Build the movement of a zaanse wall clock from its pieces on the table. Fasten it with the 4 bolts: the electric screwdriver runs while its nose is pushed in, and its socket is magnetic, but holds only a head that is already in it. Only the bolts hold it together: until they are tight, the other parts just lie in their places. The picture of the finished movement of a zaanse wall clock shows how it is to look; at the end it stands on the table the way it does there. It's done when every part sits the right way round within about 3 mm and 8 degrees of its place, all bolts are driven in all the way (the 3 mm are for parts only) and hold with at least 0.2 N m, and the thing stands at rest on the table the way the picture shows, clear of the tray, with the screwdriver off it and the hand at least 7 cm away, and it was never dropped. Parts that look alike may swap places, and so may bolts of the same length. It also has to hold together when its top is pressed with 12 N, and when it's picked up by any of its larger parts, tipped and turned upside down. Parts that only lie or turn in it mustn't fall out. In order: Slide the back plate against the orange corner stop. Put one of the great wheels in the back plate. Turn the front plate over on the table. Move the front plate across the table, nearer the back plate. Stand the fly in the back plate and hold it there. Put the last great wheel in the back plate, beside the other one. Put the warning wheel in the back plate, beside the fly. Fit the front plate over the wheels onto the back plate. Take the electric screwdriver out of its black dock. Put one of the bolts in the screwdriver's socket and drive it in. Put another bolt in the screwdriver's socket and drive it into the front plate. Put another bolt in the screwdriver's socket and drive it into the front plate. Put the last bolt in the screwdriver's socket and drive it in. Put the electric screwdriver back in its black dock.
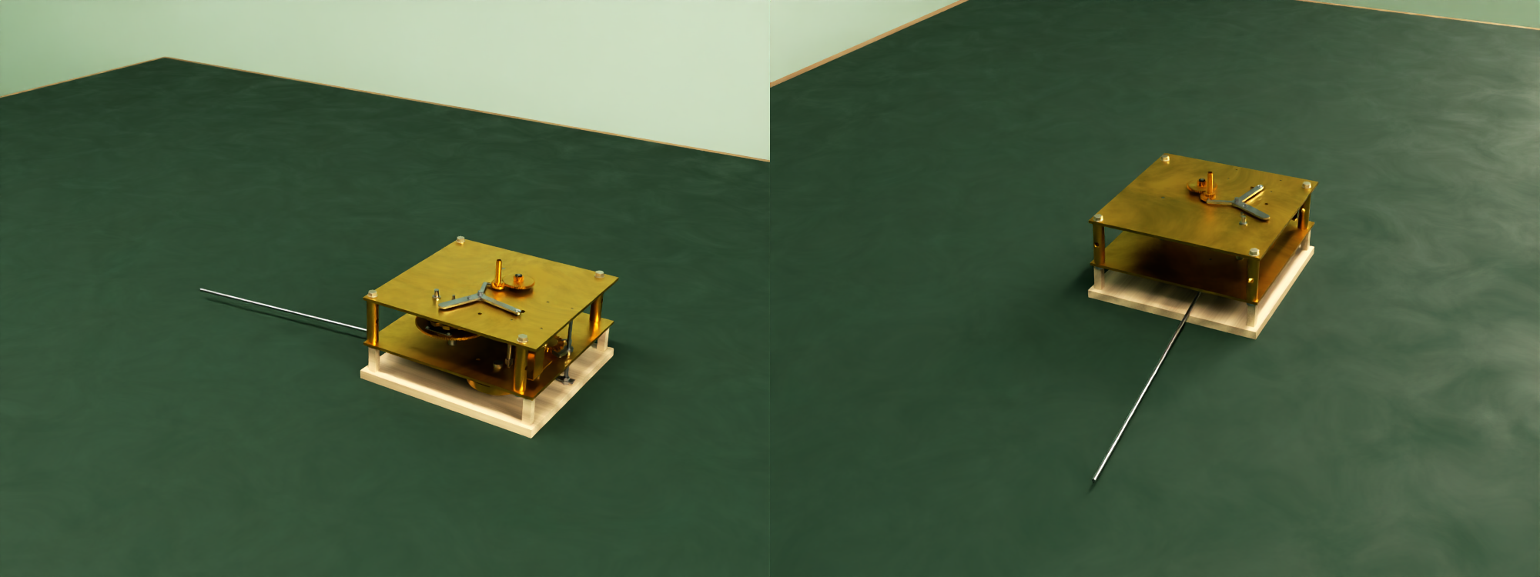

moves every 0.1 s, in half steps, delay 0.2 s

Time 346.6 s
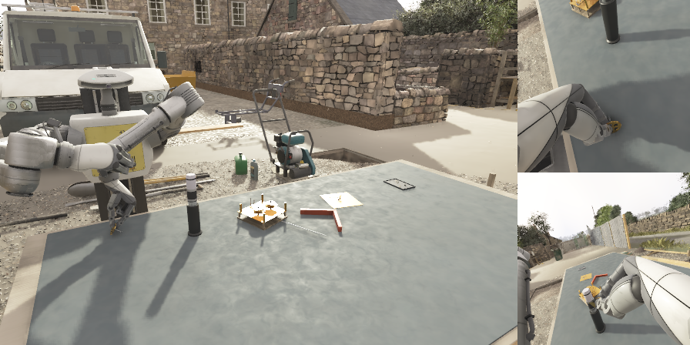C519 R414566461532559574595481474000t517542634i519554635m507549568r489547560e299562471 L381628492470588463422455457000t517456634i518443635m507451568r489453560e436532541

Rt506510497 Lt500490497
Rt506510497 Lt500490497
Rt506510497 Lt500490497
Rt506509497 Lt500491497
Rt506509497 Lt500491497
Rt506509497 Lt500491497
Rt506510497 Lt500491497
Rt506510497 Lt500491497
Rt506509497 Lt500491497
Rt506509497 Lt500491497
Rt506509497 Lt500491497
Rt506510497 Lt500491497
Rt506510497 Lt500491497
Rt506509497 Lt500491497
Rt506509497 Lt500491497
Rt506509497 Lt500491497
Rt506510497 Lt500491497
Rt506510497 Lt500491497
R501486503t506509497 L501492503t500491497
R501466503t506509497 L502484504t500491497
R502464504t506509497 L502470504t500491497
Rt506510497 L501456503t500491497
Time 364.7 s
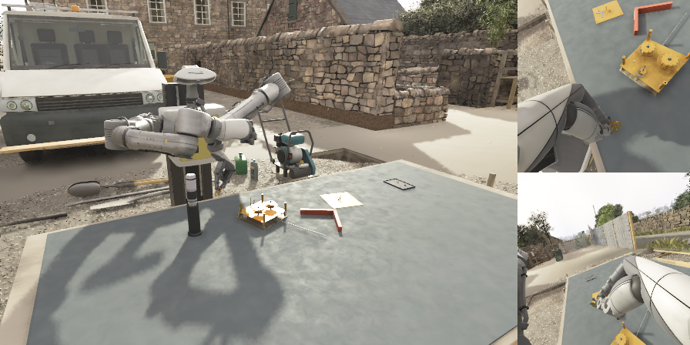C519 R496561514531559575595481475000t517542634i519554635m507549568r489547560e381559524 L463618545470588463422455456000t517456634i518443635m507451568r489453560e518527598

Rt506510497 Lt500491497
Rt506509497 Lt500491497
Rt506509496 Lt500491497
Rt506509497 Lt501490497
Rt506510497 Lt501490497
Rt506510497 Lt501490497
Rt506510497 Lt501491497
Rt506510497 Lt501491497
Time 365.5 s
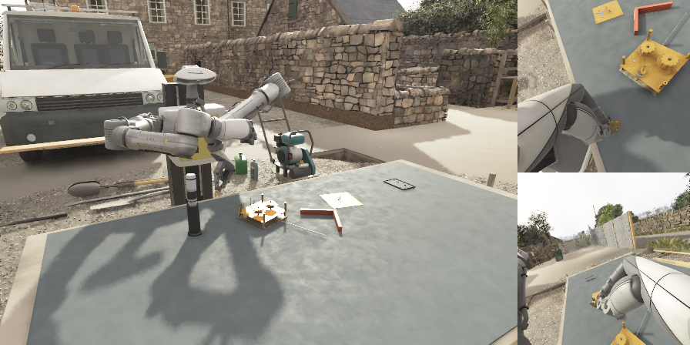C519 R496561514531559575595481475000t517542634i519554635m507549568r489547560e381559524 L463618545470588463422455456000t517456634i518443635m507451568r489453560e518527598

Rt506510497 Lt501491497
Rt506510497 Lt501491497
Rt506509497 Lt501491497
Rt506509497 Lt501491497
Rt506509497 Lt501491497
Rt506510497 Lt501491497
Rt506510497 Lt501491497
Rt506510497 Lt501491497
Rt506509497 Lt501491497
Rt506509497 Lt501491497
Rt506509497 Lt501491497
Rt506510497 Lt501491497
Rt506510497 Lt501491497
Rt506509497 Lt501491497
Rt506509497 Lt501491497
Rt506509497 Lt501491497
Rt506510497 Lt501491497
Rt506510497 Lt501491497
Rt506509497 Lt501491497
Rt506509497 Lt501491497
Rt506509497 Lt501491497
Rt506510497 Lt501491497
Rt506510497 Lt501491497
Rt506509497 Lt501491497
Rt506509497 Lt501491497
Rt506509497 Lt501491497
Rt506510497 Lt501491497
Rt506510497 Lt501491497
Rt506509497 Lt501491497
Rt506509497 Lt501491497
Rt506509497 Lt501491497
Rt506510497 Lt501491497
Rt506510497 Lt501491497
Rt506509497 Lt501491497
Rt506509496 Lt501491497
Rt506509497 Lt501491497
Rt506510497 Lt501491497
Rt506510497 Lt501491497
Rt506510497 Lt501491497
Rt506510497 Lt501491497
Rt506510497 Lt501491497
Rt506510497 Lt501491497
Rt506509497 Lt501491497
Rt506509497 Lt501491497
Rt506509497 Lt501491497
Rt506510497 Lt501491497
Rt506510497 Lt501491497
Rt506510497 Lt501491497
Rt506509497 Lt501491497
Rt506509497 Lt501491497
Rt506509497 Lt501491497
Rt506510497 Lt501491497
Rt506510497 Lt501491497
Rt506509497 Lt501491497
Rt506509497 Lt501491497
Rt506509497 Lt501491497
Rt506510497 Lt501491497
Rt506510497 Lt501491497
Rt506509497 Lt501491497
Rt506509497 Lt501491497
Rt506509497 Lt501491497
Rt506510497 Lt501491497
Rt506510497 Lt501491497
Rt506509497 Lt501491497
Rt506509497 Lt501491497
Rt506509497 Lt501491497
Rt506510497 Lt501491497
Rt506510497 Lt501491497
Rt506509497 Lt501491497
Rt506509497 Lt501491497
Rt506509497 Lt501491497
Rt506510497 Lt501491497
Rt506510497 Lt501491497
Rt506509497 Lt501491497
Rt506509496 Lt501491497
Rt506509497 Lt501491497
Rt506510497 Lt501491497
Rt506510497 Lt501491497
Rt506510497 Lt501491497
Rt506510497 Lt501491497
Rt506510497 Lt501491497
Rt506510497 Lt501491497
Rt506509497 Lt501491497
Rt506509497 Lt501491497
Rt506509497 Lt501491497
Rt506510497 Lt501491497
Rt506510497 Lt501491497
Rt506510497 Lt501491497
Rt506509497 Lt501491497
Rt506509497 Lt501491497
Rt506509497 Lt501491497
Rt506510497 Lt501491497
Rt506510497 Lt501491497
Rt506509497 Lt501491497
Rt506509497 Lt501491497
Rt506509497 Lt501491497
Rt506510497 Lt501491497
Rt506510497 Lt501491497
Rt506509497 Lt501491497
Rt506509497 Lt501491497
Rt506509497 L502498504t501491497
R497498501493496500500t506510497 L512494508502496504500t501491497
R495496497484492502500t506510497 L525488512505492511500t501491497
R492496494473486504500t506509497 L550480522511484519500t501491497
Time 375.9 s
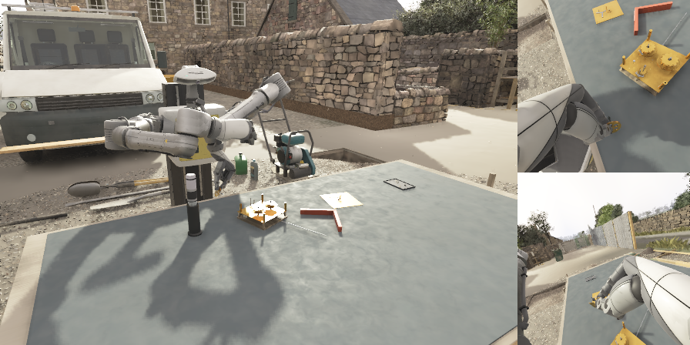C519 R496561514531559575595481475000t517542634i519554635m507549568r489547560e381559524 L463618545470588463422455456000t517456634i518443635m507451568r489453560e518527598

R487496491462482503500t506509497 L570474528515478527500t501491497
R483494489454478503500t506509497 L582470532519474532500t501491497
R480492487451474505500t506510496 L584468530520472535500t501491497
R480494487449472507500t506510497 L581472523520470538500t501491497
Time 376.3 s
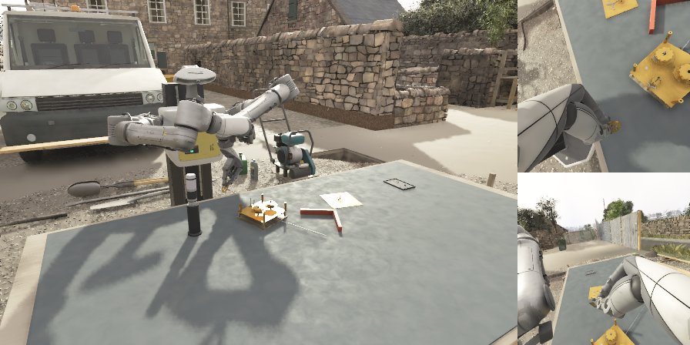C519 R493561512524572565597479487000t517542634i519554635m507549568r489547560e384554525 L471615549463586466433450445000t517456634i518443635m507451568r489453560e531530605

R479496488451472505500t506510497 L577476518520470538500t501491497e567540558
R479498488452472506500t506509497 L569482508522470539500t501491497
R477498487452472506500t506510497 L562486501522468539500t501491497
R480498487452470506500t506510497 L557492498522468539500t501491497
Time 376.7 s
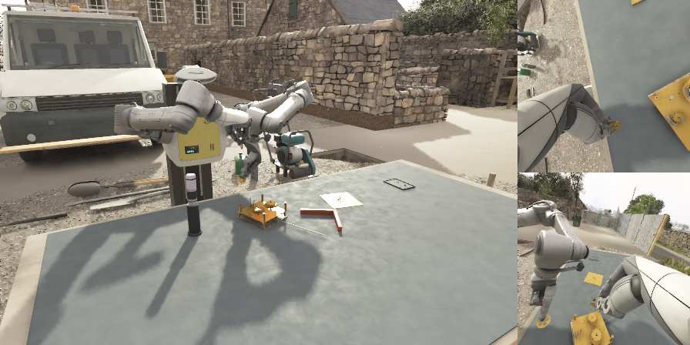C519 R489562508511592538597482514000t517542634i519554635m507549568r489547560e390546528 L487608555448579468462445426000t517456634i518443635m507451568r489453560e548537620

R479500488454468507500t506509497 L555494496522468539500t501491497
R480502491454466510500t506509497 L554494495522468539500t501491497
R481500492456466509500t506509497 L552494494522468539500t501491497
R482500495456466509500t506510497 L552492494522468539500t501491497
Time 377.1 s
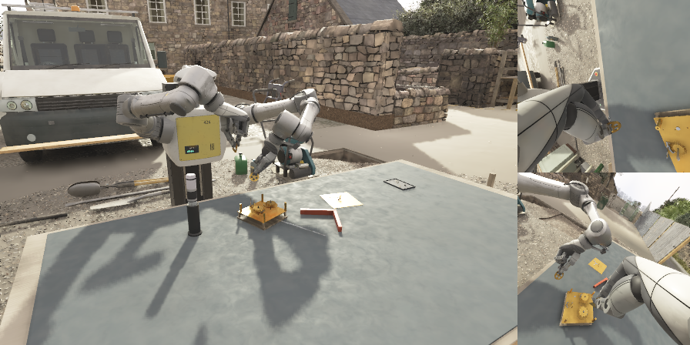C519 R484563504502600506592496539000t517542634i519554635m507549568r489547560e392539531 L499605554434567467496453412000t517456634i518443635m507451568r489453560e557547627

R480500494457466510500t506510497 L551492493522468539500t501491497
R482500495458464512500t506510497 L549494492521466541500t501491497
R485504494458464512500t506509497 L548496494521466541500t501491497e513546513
R486504495461464512500t506509496 L549496495522468539500t501491497
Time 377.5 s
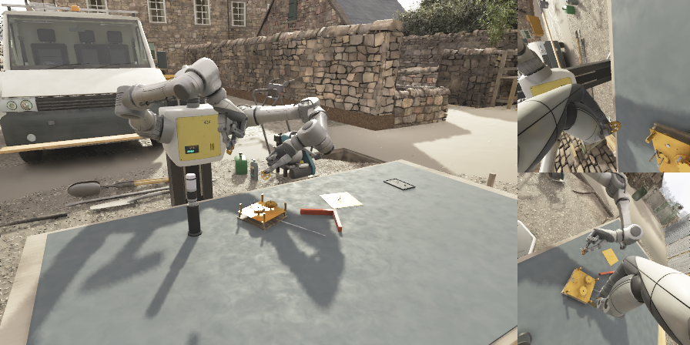C519 R480564501498596473579518559000t517542634i519554635m507549568r489547560e390532533 L510603552426553460528471409000t517456634i518443635m507451568r489453560e561557632

R485506497462464513500t506509496 L548494494522468539500t501491497
R485506497461462515500t506509497 L543494493520470538500t501491497
R485508497462462518500t506510497 L537496496516474533500t501491497
R487506498463462519500t506510497 L526496498513480523500t501491497
